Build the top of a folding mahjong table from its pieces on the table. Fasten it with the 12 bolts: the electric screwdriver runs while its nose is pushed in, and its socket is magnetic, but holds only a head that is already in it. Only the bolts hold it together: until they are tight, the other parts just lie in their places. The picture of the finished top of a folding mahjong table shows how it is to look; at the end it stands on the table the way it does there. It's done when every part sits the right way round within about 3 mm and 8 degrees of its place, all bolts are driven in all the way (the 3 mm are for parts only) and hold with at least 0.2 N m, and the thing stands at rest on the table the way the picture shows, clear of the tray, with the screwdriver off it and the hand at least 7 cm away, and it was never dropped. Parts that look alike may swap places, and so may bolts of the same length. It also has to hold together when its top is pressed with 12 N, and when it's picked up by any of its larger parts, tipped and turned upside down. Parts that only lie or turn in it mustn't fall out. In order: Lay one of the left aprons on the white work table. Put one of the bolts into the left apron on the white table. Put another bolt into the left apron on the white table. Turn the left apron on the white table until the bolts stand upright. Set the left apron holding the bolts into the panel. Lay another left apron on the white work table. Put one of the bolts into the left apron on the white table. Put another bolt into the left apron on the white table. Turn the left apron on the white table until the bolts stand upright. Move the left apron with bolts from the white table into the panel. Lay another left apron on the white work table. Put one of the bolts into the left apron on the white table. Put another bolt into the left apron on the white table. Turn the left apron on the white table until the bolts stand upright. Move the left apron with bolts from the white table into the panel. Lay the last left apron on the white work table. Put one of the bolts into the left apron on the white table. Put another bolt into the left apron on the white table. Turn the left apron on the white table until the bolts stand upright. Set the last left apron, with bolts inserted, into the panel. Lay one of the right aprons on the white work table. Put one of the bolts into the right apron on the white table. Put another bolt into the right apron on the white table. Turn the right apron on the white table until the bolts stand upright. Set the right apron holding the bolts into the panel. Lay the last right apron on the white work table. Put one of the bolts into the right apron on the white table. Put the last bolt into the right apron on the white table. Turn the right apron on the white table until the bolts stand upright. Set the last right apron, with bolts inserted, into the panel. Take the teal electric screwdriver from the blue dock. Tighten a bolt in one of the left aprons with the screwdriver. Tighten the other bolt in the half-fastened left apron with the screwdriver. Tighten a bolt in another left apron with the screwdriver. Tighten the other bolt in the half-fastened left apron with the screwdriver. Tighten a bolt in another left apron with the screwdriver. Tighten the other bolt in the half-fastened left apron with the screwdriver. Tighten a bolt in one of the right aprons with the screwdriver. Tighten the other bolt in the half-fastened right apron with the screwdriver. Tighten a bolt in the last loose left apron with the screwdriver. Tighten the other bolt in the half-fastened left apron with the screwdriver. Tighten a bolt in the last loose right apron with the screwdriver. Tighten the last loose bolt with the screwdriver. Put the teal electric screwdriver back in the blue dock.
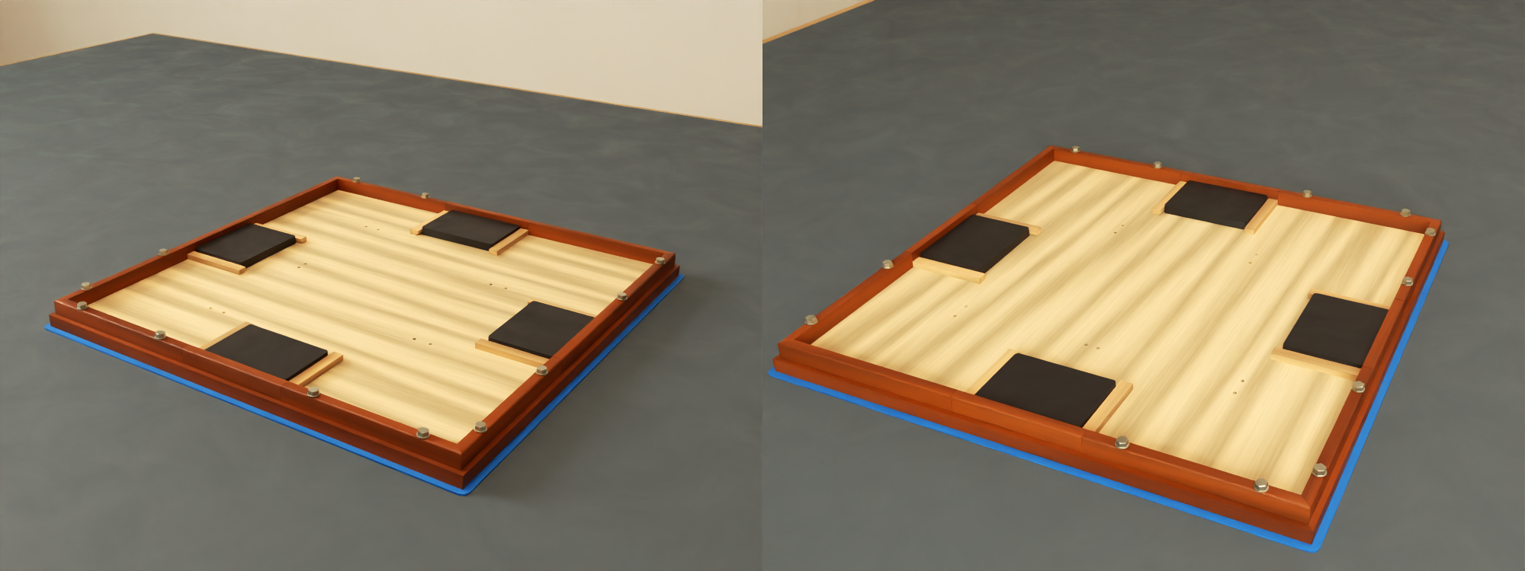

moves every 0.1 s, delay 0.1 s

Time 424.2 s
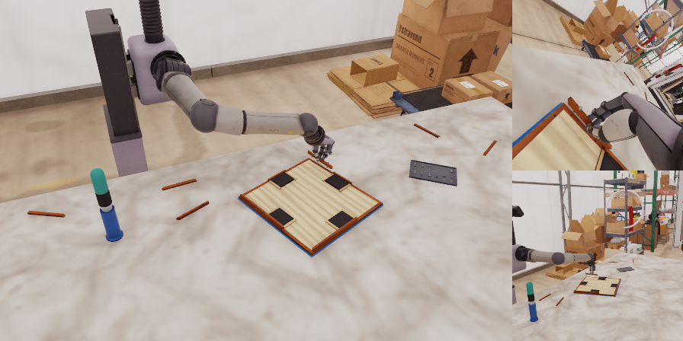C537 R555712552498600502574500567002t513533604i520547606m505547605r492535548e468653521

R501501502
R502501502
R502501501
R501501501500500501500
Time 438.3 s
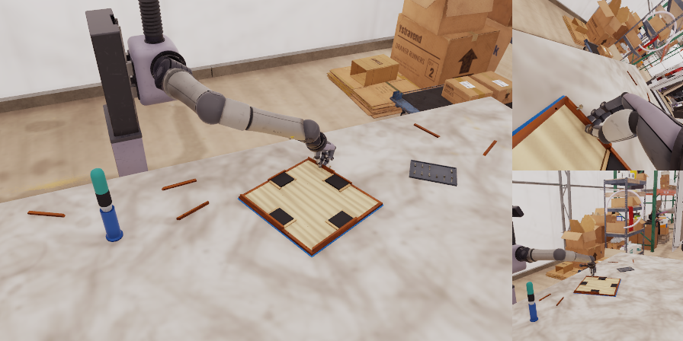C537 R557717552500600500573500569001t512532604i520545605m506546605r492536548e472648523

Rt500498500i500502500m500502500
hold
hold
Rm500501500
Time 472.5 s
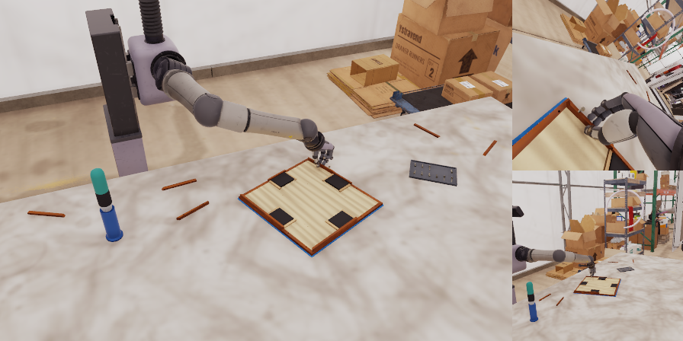C537 R555717553500600501574500567007t512530605i520549605m505549605r492533555e470650522

R495500505
Re497508498
R499499503
R500499502e501500501
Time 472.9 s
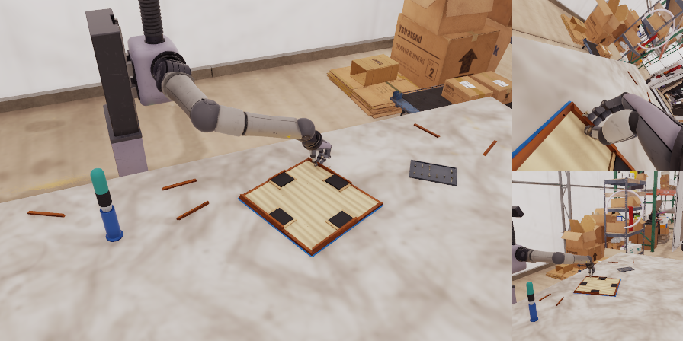C537 R554717554500600501574500567007t512530605i520549605m505549605r492533555e468653521

R501499502
R501499502e501500501
hold
R500499502
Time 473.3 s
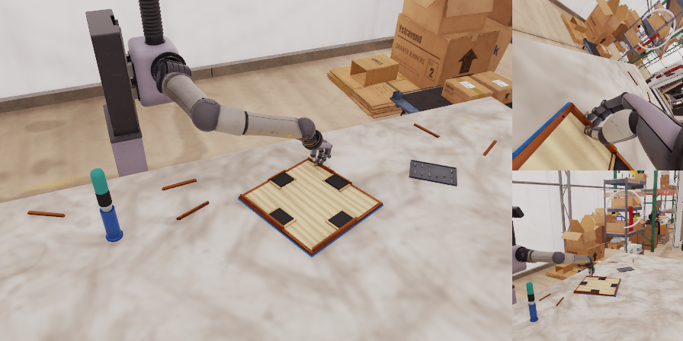C537 R554717554500600500574500567008t512529605i520549605m505549605r492533555e468652521

hold
hold
R500499501
hold
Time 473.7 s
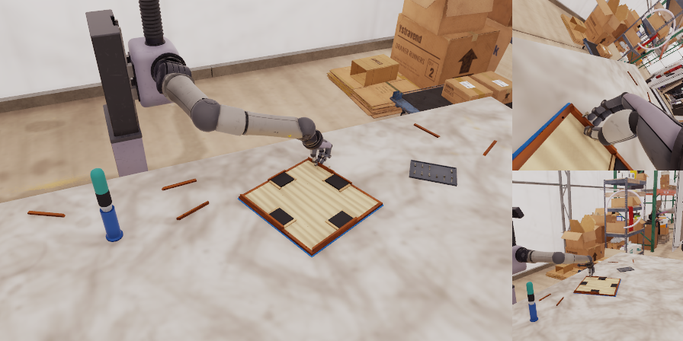C537 R554717555500600501574500567008t512528605i520549605m505549605r492533555e469653521

hold
Rt501502499
hold
hold
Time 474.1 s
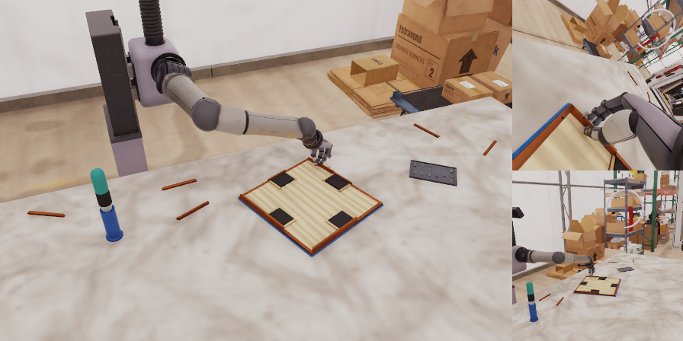C537 R554717555500600501574500567008t513529604i520549605m505549605r492533555e469652521

hold
Rt500499500
hold
hold
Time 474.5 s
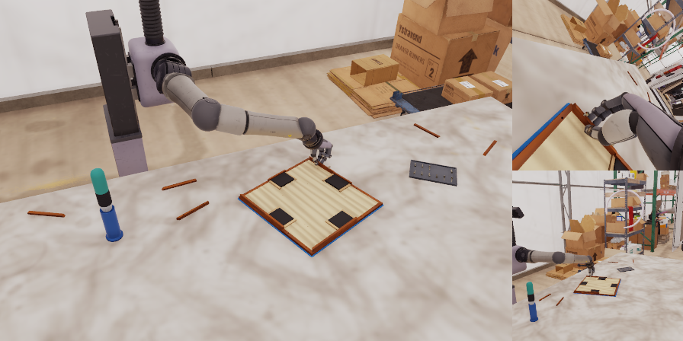C537 R554717555500600501574500567007t513530604i520549605m505549605r492533555e469652521

hold
hold
hold
hold
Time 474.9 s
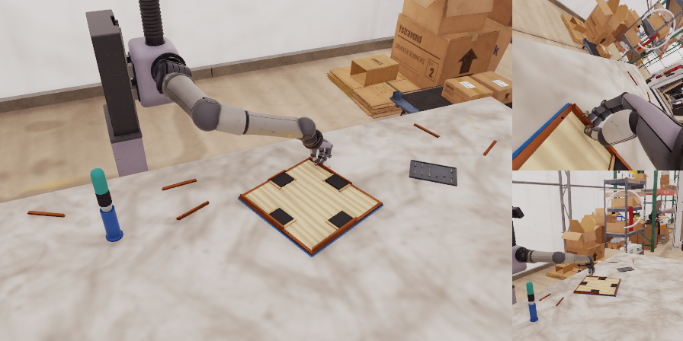C537 R554717555500600501574500567007t513529604i520549605m505549605r492533555e469652521

hold
hold
hold
hold
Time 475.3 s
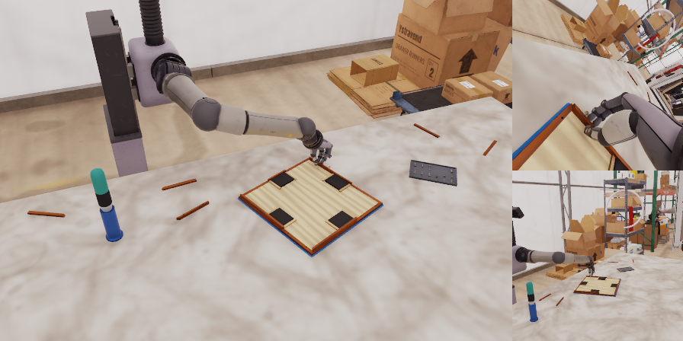C537 R554717555500600501574500567008t513529604i520549605m505549605r492533555e469652521

hold
hold
hold
hold
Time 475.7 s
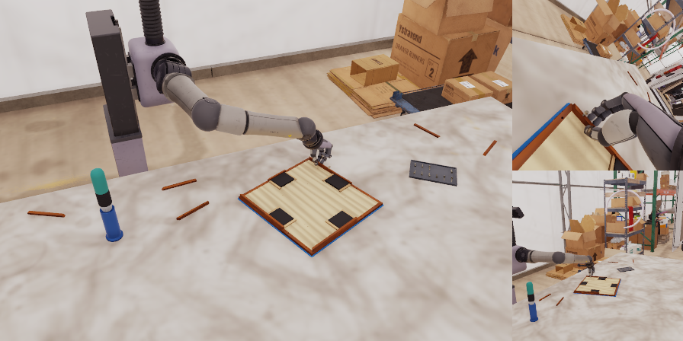C537 R554717555500600501574500567008t513529604i520549605m505549605r492533555e469652521

hold
hold
hold
hold
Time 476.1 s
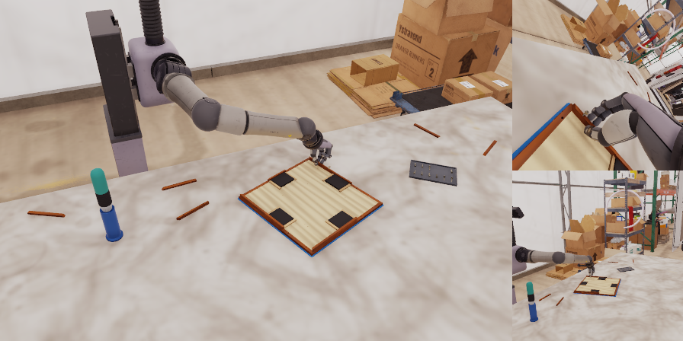C537 R554717555500600501574500567008t513529604i520549605m505549605r492533555e469652521

hold
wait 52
R498499500
hold
Re498506498
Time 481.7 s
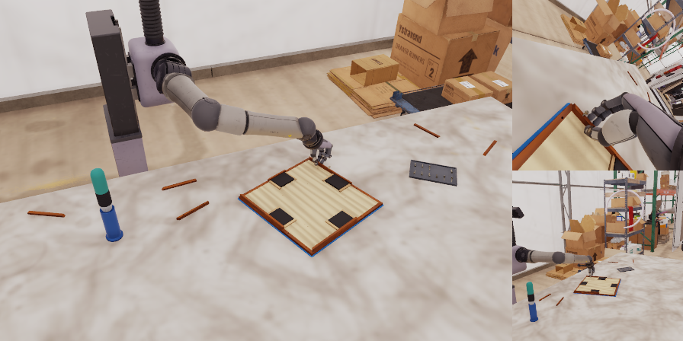C537 R554717555500600500574500567008t513529604i520549605m505549605r492533555e468653521

hold
hold
hold
hold
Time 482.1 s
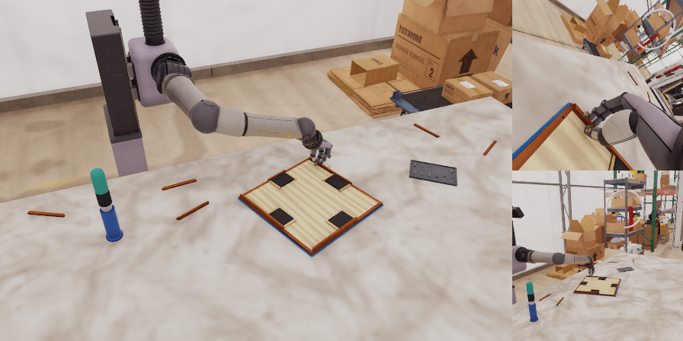C537 R554717555500600500574500567008t513529604i520549605m505549605r492533555e468654521

hold
hold
hold
hold
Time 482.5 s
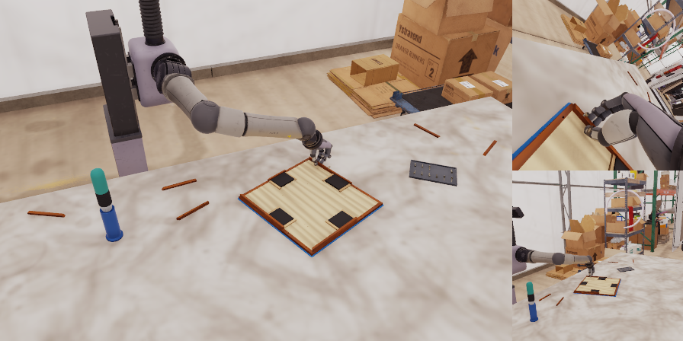C537 R554717555500600501574500567008t513529604i520549605m505549605r492533555e468654521

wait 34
Rt500498500i500502500m500502500
hold
Rt500495500i500505500m500505500
hold
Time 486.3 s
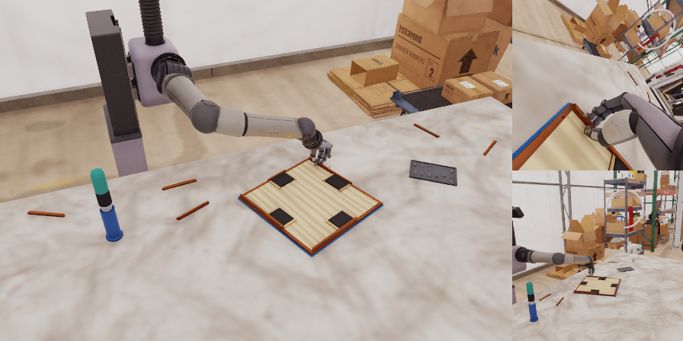C537 R554717555500600501574500567011t513528604i520551605m505551605r492533555e468654521

hold
hold
hold
R499496501
R500491501e497509498
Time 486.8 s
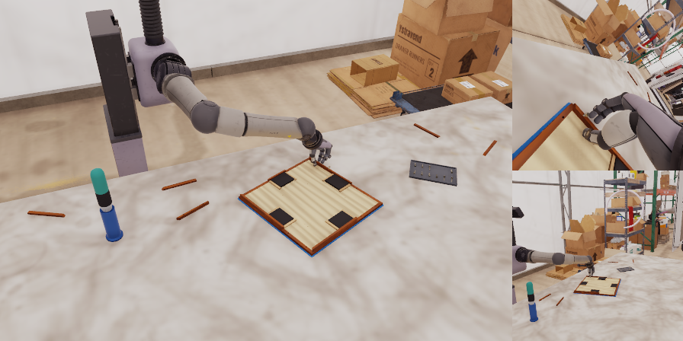C537 R554717555500600501574500567018t513524604i520554605m505555605r492533555e468654521

R499484501e495515497
R499480501
R499478500500501500500
R499481500
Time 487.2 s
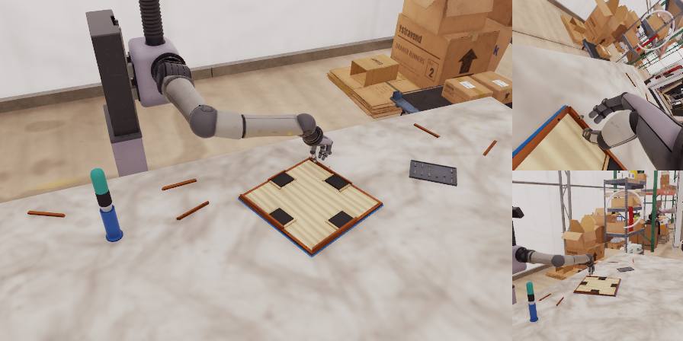C537 R554712555500600501574500567018t513524604i520554605m505555605r492533555e466659520

R499486500
R499490501e500496500
hold
hold
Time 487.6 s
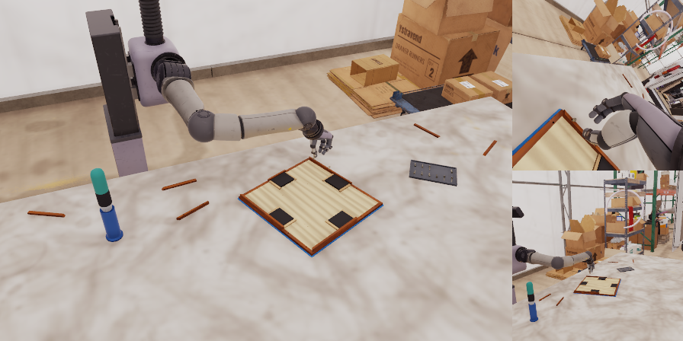C537 R554707555499600501575500566018t513524604i520554605m505555605r492533555e466660520

hold
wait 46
Rt500499501i500501501
Rt500494502i499508502m499495497
Rt500483502i498520502m499485484
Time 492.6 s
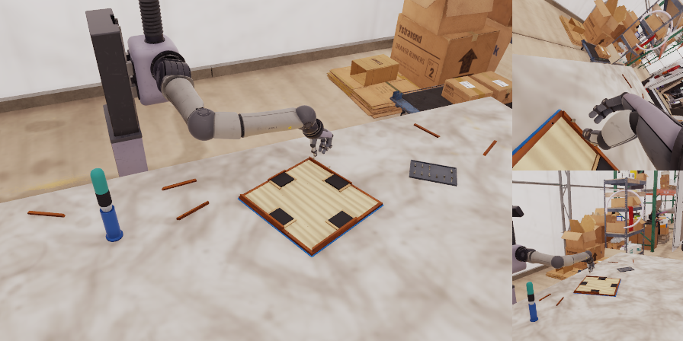C537 R554707555499600501575500566019t513523604i520555606m505555605r492533555e466659520

Rt500473500i496528499m499484471
Rt500472498i496526497m500489465
Ri496516497m501497475
Ri496506498m501500488
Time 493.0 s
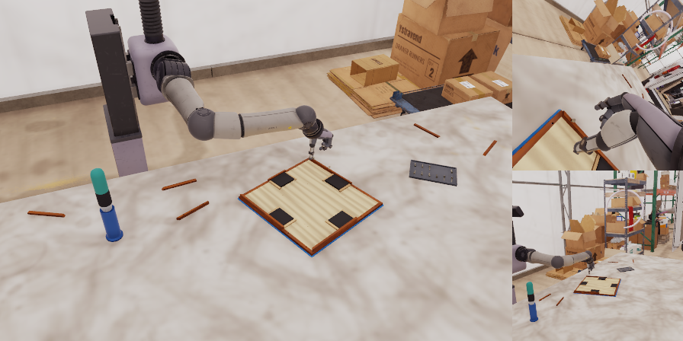C537 R554707555500600501575500566049t513499606i517583606m504537575r492533555e466659520

Ri497502499m500500496
hold
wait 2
R500495500
R500490500t500504501i500498501
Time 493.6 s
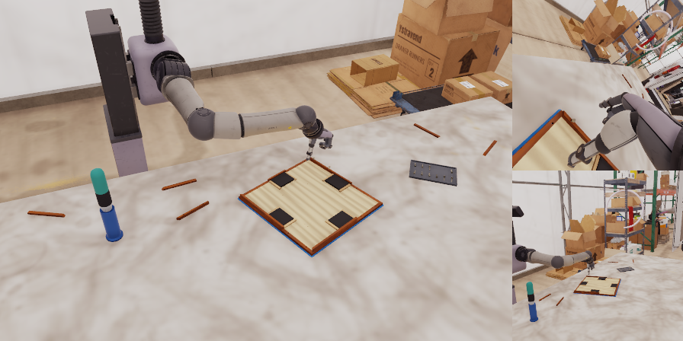C537 R554707555499600501575500566061t513490603i513589604m505537563r492533555e466659520

R500484498500501500500t500510499i500491500
R500480494500502500500t500514495i500489497e499498499
R501481490500504500500t500513488i500488491
R502486487500506501500t500511488i500488487
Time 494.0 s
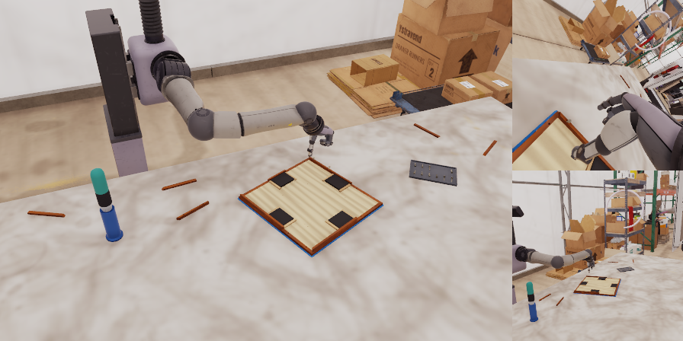C537 R554702553500600501576500565043t513502601i513578603m505537563r492533555e465659519

R503492487500506500500t500510492i500490491
R502496490500504500500t501511496i501490495
R501498494500503500500t501509499i501491499e499497499
Ri501496500
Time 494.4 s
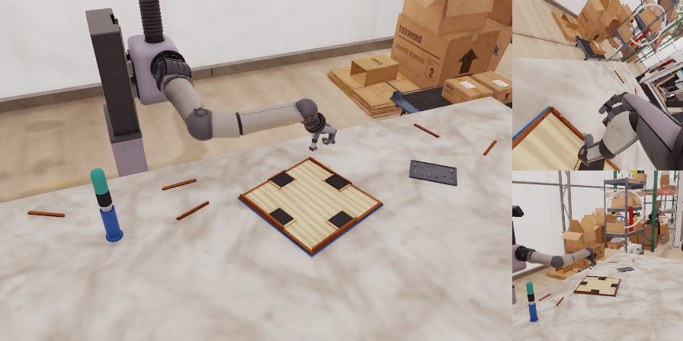C537 R555699549499600501579500561023t513515591i513564592m505537563r492533555e465659519

Rt500501499i500499499m500500498r500501499
Rt500502499i500498499m501500497r500500497
hold
Rt500503499i500497499m500500497r500500498
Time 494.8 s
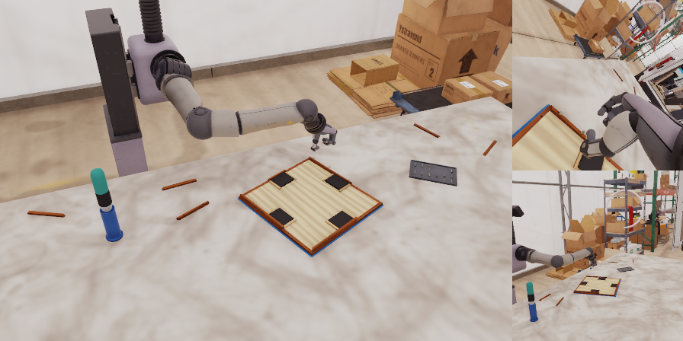C537 R555699549499600501580500560017t514519590i514561591m505537561r492534554e465658519

Rt500503499i500497499m500500497r500500498 B501500500
Ri500497500r500500498 B506500500
Rt500502500i500498500m500500497r500500498 B514500500
Rt500502500i500498500r500501498 B523500500
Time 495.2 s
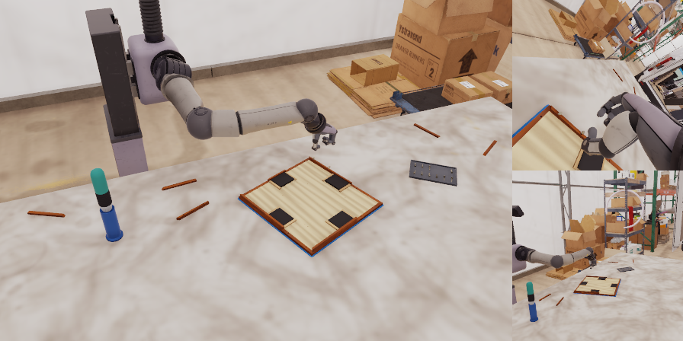C537 R556699549499600501580500560012t514523589i514557590m505537558r492534551e467658520

Rt500502500i500498500m500500498 B532500500
R502501501t500502500i500498500m500500498r500501499 B540500500
Rt501502500i500498500r500501499 B547500500
Rt501498501i500501501m500499507r500499506 B553500500
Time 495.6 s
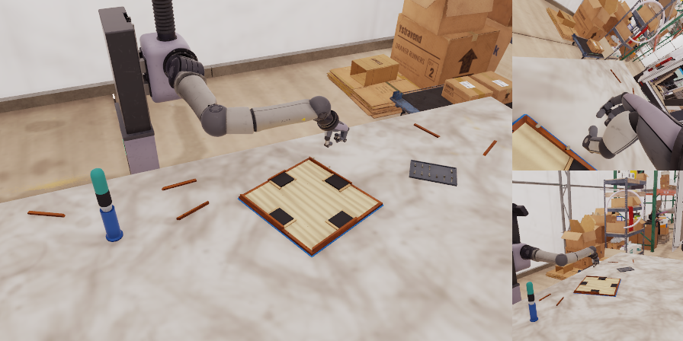C537 R567699553499600501580500560008t514525589i515555590m505537555r492535549e477658524

Rt500498501r500498506 B558500500
Rr500499505 B563500500
Rm500501502 B567500500
Rt500499500 B571500499
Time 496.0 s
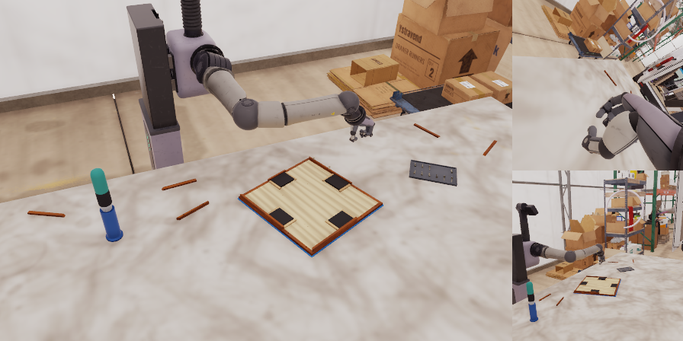C537 R590699562499600501580500560009t514524590i515555591m505536562r492533555e500658533

B573500499
B573500500
B572500500
B571499500
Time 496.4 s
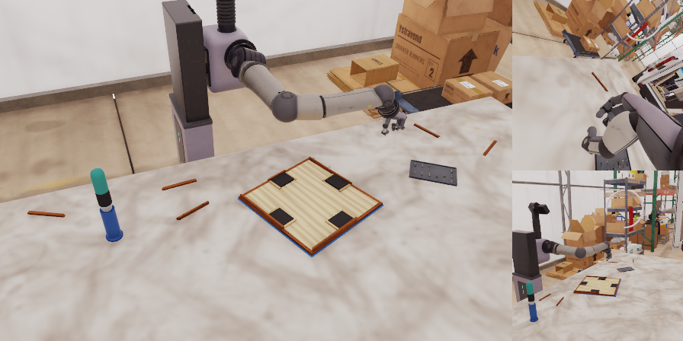C537 R618699573499600501580500560011t514523590i515556591m505537562r492534555e528658544

B569499500
B566500500
B562500500
B557500500
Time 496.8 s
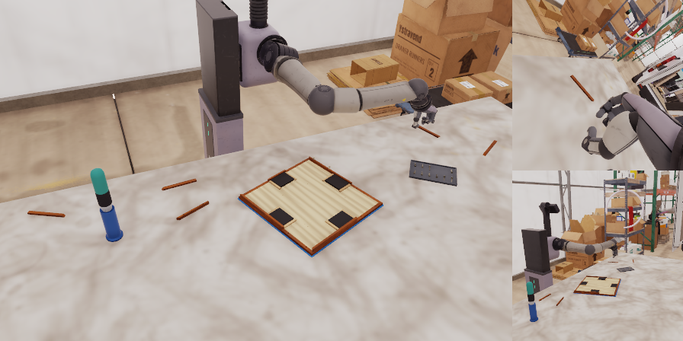C537 R649699585499600501580500560011t514523590i515556591m505537562r492534555e561658557

B550500500
B543500500
B536500500
B528500500
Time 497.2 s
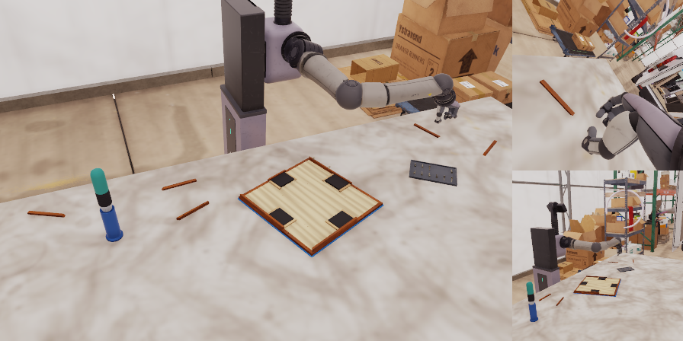C537 R668699592499600501580500560011t514523590i515556591m505537562r492534555e578658564

B519500500
B511500500
hold
hold
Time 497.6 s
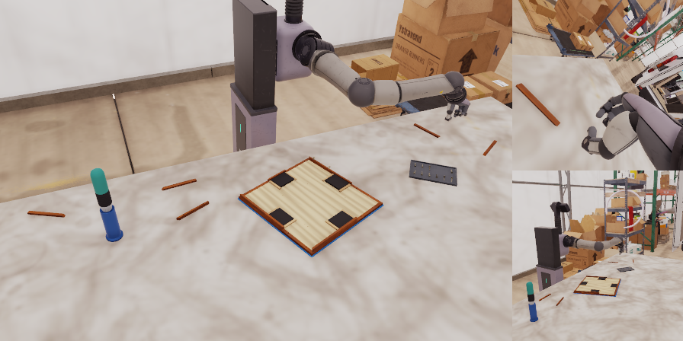C537 R675699595499600501580500560011t514523590i515556591m505537562r492534555e584658566

hold
hold
hold
hold
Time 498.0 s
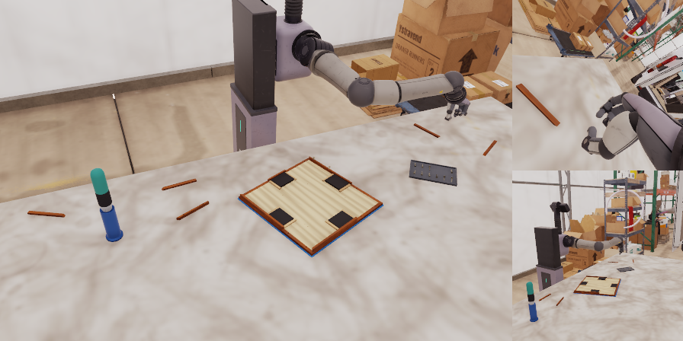C537 R674699595499600501580500560011t514523590i515556591m505537562r492534555e584658566

R499499501
hold
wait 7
R500504501
R500511501
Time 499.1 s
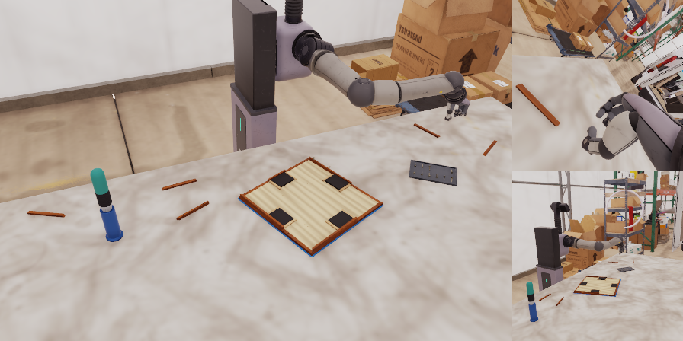C537 R674699595499600501580500560011t514523590i515556591m505537562r492534555e583658566

R500523501
R501534501
R501537501
R501534502
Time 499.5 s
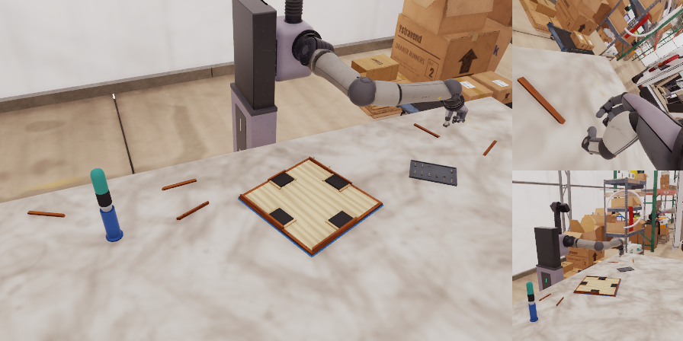C537 R675709595499600501580500560011t514523590i515556591m505537562r492534555e584657566

R500525501
R499517501
R499509501
hold
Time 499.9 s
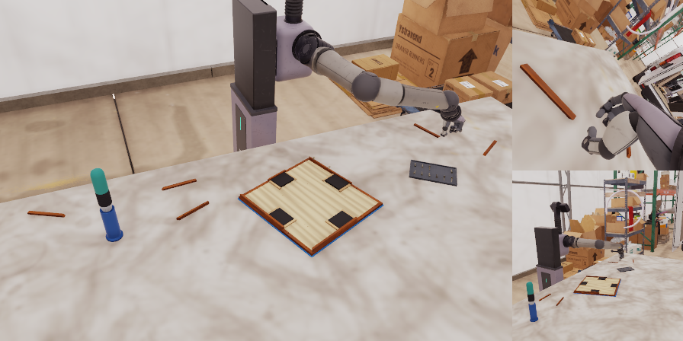C537 R675717595499600501580500559011t514523590i515556591m505537562r492534555e586654567

hold
hold
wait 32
R497499503
R494500508
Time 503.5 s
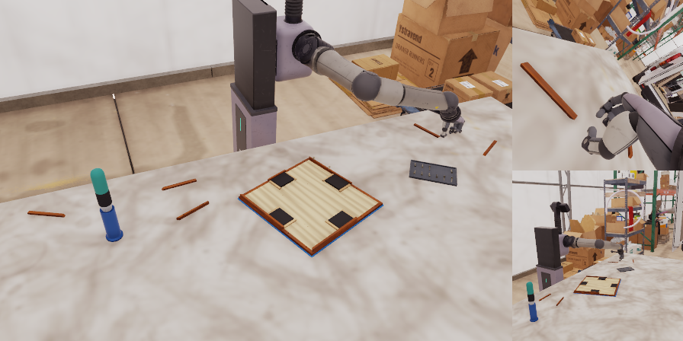C537 R675717596499600501580500559011t514523590i515556591m505537562r492534555e586654567

R486503517501499500500e487520494
R478505527
R471507534
R469507536500499499500
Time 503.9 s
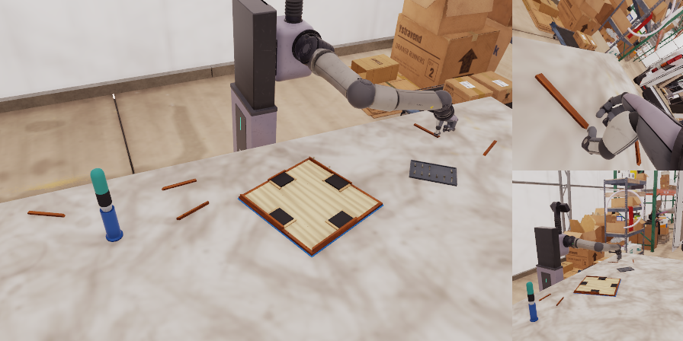C537 R669719602499600502580500560011t514523590i515556591m505537562r492534555e583659566

R475508530
R484510519
R493510508
R498508503
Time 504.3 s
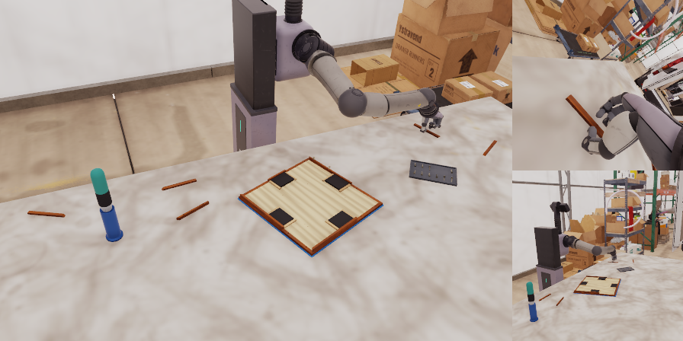C537 R661722611500600502579499561011t514523590i515556591m505537562r492534555e577666564

R500505501
hold
hold
hold
hold
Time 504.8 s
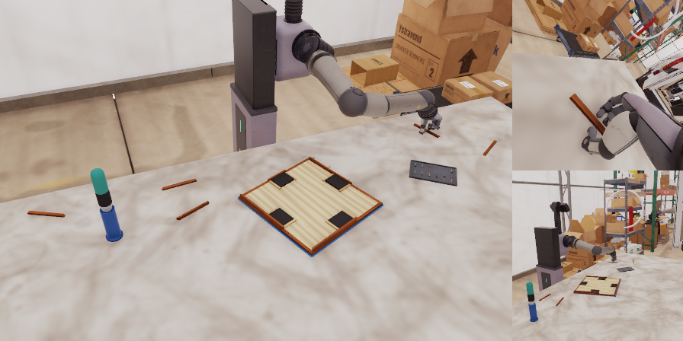C537 R661723611500600502579499561011t514523590i514555591m505537562r492534555e577666564

Ri499501501
Rt500500501
hold
R500501500
R500502500
Rt500503500i500498501
R500503500t500503499i500498499
Rt501505498i501495498m500500498r500500498
Rt501506498i501494498m500500497
R499502501r500500497
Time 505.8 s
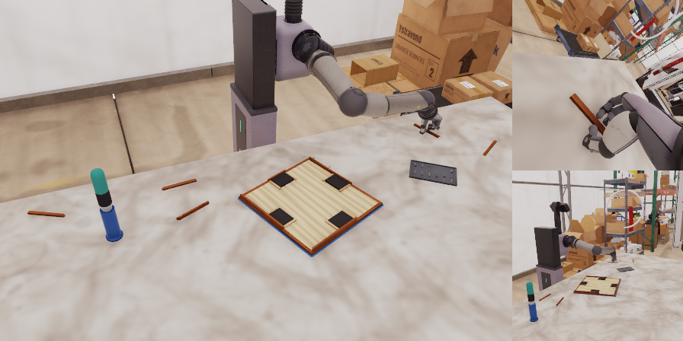C537 R661724611500600502579499561006t515526589i515552590m505537561r492534554e577666564

Rm500500497
R500502501t500503500i500498500r500500498
R500502501t500503500i500497500m500500497r500500498
R500503501t500504499r500500498
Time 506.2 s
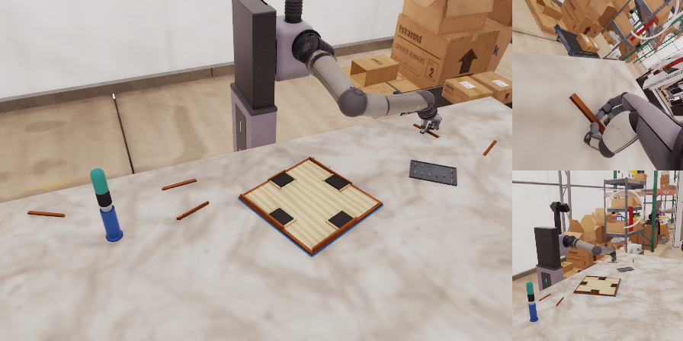C537 R661724611500600502579499561001t515529589i515549590m505537558r492534551e577666564

Ri500496499m500500497r500500498
Rt501505499i501496499r500500498
Rm500500498r500501498
Rm500501498
hold
Rr500501499
hold
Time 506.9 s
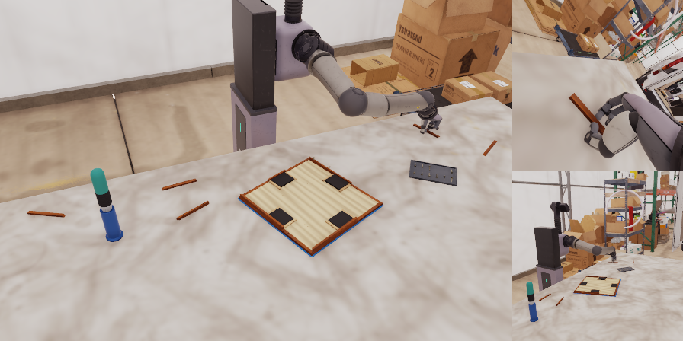C537 R661724611500600502579499561001t515529589i516549590m505538553r492535547e577666564

hold
Rr499501499
R499503501
R499501501
R499499501
R499495501t500506498
R499490501i500495498
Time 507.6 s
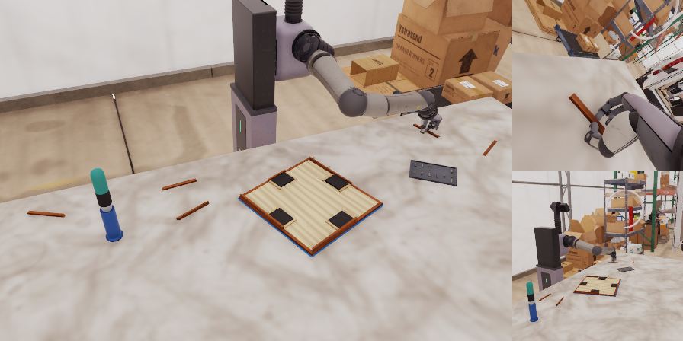C537 R661723611499600502579499561001t515530589i516549591m505538553r491536546e577666564

R499487501
R499487501
R500490501
R500493501i501494497
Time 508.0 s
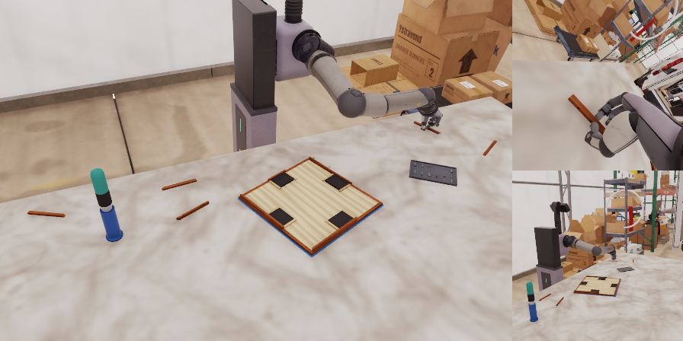C537 R661720611500600502579499561001t514530589i515549591m505538553r491536546e576667564

R500496501
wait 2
R500499500
Rt501506498
hold
